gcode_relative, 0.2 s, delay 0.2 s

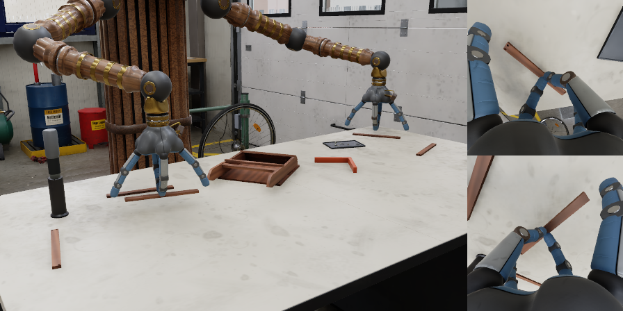R 713 -336 821, 0 -1 -100, 97 -25 0, 0, tips 0 -9 179, 126 0 171, 0 9 179, -127 0 172. L 485 805 811, 0 0 -100, 51 -86 0, 0, tips 0 9 179, 126 0 172, 0 -6 179, -126 0 171. Base. Camera 1891 -872 1266, -80 53 -27, 55 83 -2

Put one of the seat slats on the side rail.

T1 G91 G1 X-7.8 Y33.3 Z20.5 A0.0 B-0.2 C-3.7 S0.0
T2 G91 G1 X0.3 Y-0.1 Z0.5 A0.0 B0.0 C0.0 S0.4
